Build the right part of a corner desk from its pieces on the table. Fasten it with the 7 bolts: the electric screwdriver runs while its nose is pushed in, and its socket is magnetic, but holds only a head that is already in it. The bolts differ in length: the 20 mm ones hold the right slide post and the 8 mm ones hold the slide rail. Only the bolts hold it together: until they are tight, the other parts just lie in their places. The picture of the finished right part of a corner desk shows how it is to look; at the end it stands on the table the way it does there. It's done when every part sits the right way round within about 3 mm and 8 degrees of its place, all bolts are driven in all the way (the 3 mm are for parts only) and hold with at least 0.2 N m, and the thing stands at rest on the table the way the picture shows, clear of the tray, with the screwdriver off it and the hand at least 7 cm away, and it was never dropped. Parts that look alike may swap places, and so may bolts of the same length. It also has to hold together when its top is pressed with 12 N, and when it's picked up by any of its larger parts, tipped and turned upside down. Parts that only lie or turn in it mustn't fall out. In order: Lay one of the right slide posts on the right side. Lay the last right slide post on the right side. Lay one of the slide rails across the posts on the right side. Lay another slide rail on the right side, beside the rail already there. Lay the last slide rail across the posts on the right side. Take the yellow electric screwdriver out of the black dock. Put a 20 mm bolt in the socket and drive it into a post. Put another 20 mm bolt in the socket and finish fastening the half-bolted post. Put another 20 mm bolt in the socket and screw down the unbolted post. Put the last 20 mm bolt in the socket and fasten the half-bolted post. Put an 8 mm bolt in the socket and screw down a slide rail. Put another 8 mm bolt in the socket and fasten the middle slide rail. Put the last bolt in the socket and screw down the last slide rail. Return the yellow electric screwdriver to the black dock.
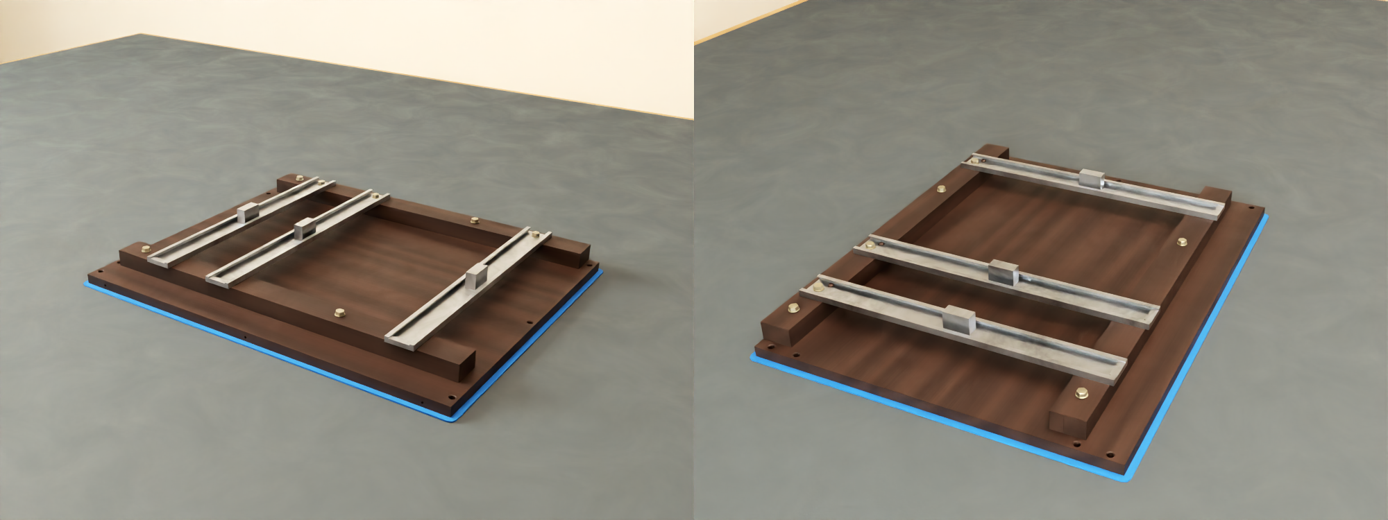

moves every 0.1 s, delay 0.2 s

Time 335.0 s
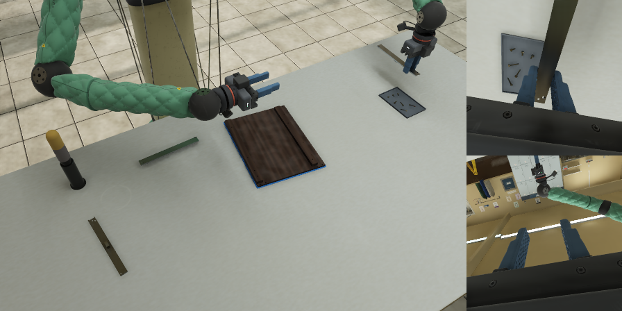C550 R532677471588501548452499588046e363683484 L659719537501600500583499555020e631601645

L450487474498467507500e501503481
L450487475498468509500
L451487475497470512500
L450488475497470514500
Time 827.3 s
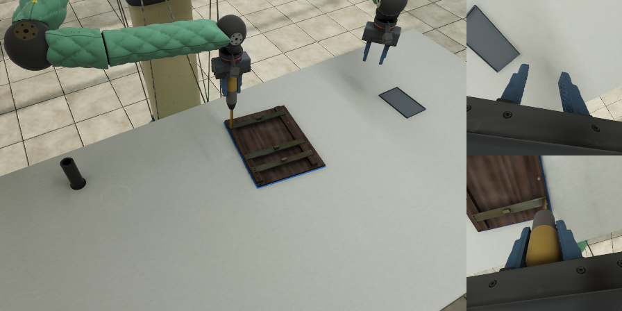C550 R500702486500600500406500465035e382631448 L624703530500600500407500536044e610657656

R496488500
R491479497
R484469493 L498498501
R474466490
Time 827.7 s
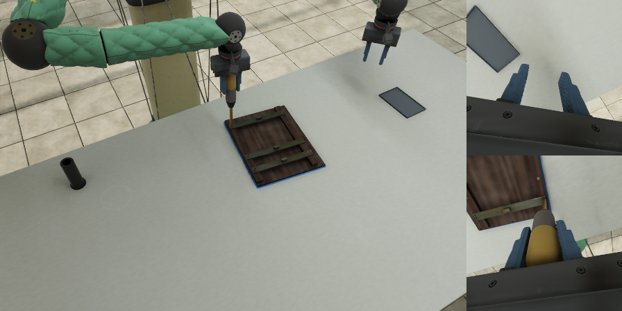C550 R499697485500600500406500465035e380628447 L624703530500600500407500536044e610657656

R466466487
R461468484
R458472482
R457476480
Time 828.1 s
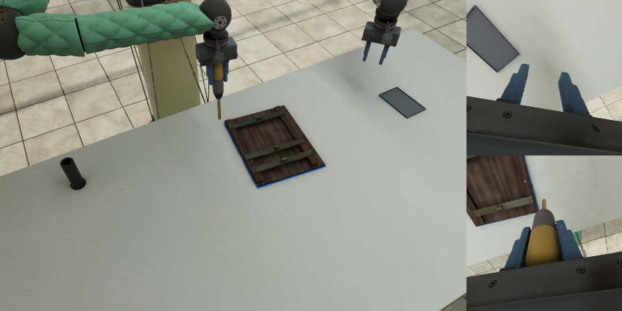C550 R486684480500600500406500465035e365619446 L623703530500600500407500536044e610657656

R456479479
R455482478
R454483478
R453485479e454482517
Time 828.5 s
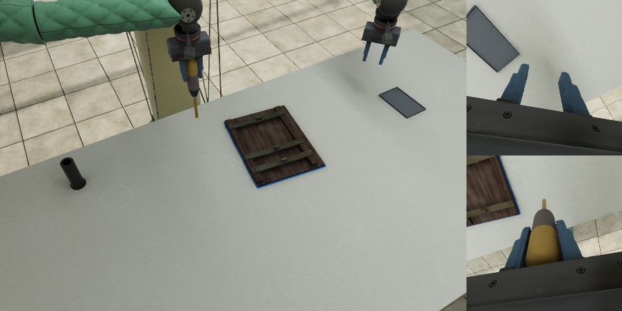C550 R470676472500600500406500465035e349614449 L624703530500600500407500536044e610657656

R452487479
R451488479
R452490479
R452489478
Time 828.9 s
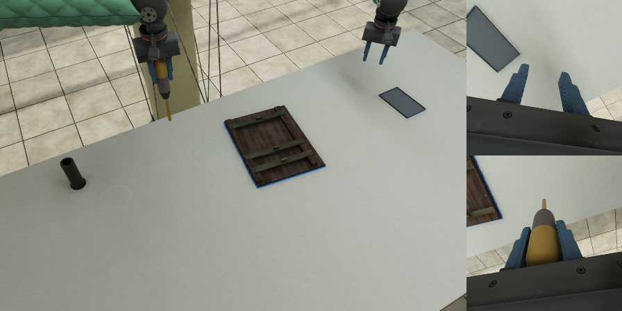C550 R448670461500600500406500465035e322604460 L623703530500600500407500536044e610656656

R454490479
R454491479
R453492479
R453494478
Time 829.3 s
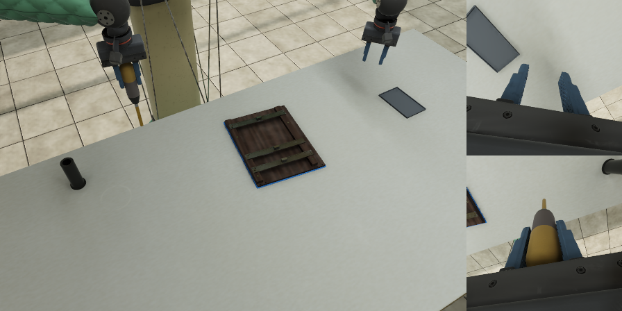C550 R428667451500600500406500465035e304599471 L623703530500600500407500536044e610656656

R454495479
R454496479500499500500
R454498479
R454500479499500500500
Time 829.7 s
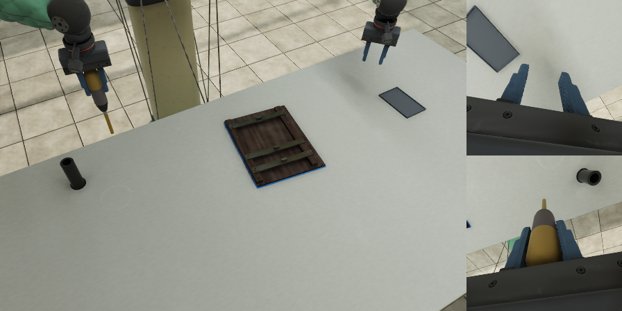C550 R408665441500600501407500464035e290594484 L623703530500600500407500536044e610656656

R452502478
R454504480
R459507482
R468510487
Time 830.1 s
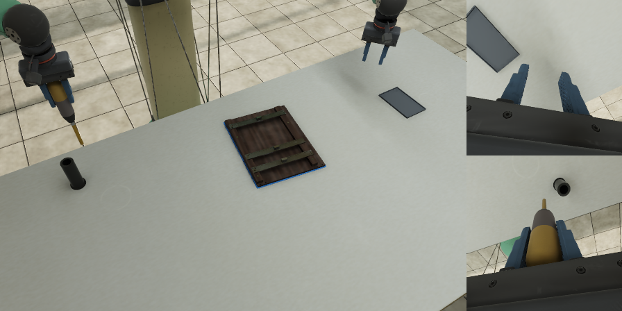C550 R388667432500600500407500464035e281590495 L623703530500600500407500536044e610657656

R482511492
R492508497
hold
hold
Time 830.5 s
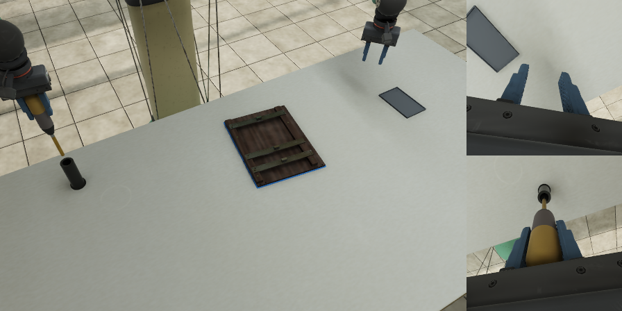C550 R379672427500600500407500464035e278589499 L623703530500600500407500536044e610657656

hold
R500497502
hold
hold
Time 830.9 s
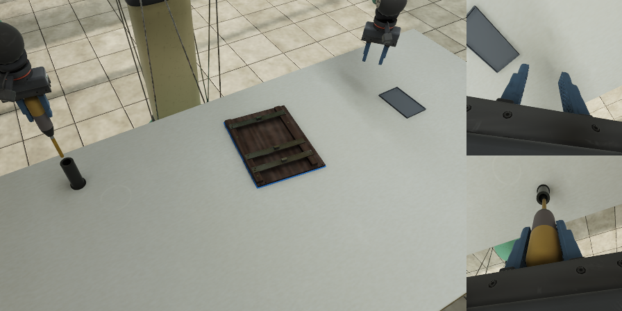C550 R379673427500600500407500464035e278589499 L623703530500600500407500536044e610657656

hold
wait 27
R500499501
R501506502
R502515503
